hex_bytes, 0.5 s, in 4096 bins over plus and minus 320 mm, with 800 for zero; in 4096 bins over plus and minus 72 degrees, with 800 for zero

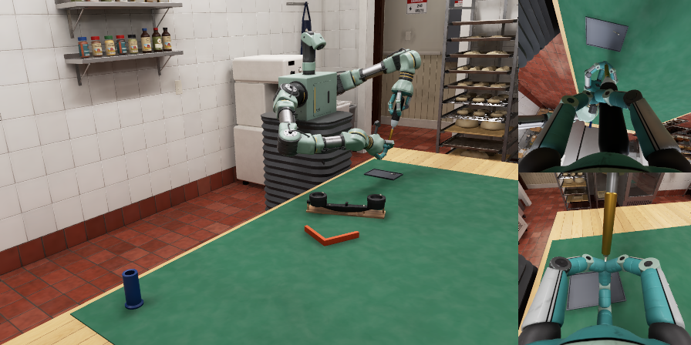R 548 535 1991, 72 34 61, 43 47 -77, 0, tips 0 -6 133, 5 6 133, -8 5 132. L 593 390 2033, -29 93 -21, 96 28 -6, 30, tips 0 -9 137, -6 -17 142, -41 3 143. Base. Camera 671, -1 30 95, 100 5 0

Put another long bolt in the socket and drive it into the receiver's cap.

800800800800800800FFF8008008008037F97FF8008008007EF8287FE82A8059DCE50800800800800800800800800800800800800
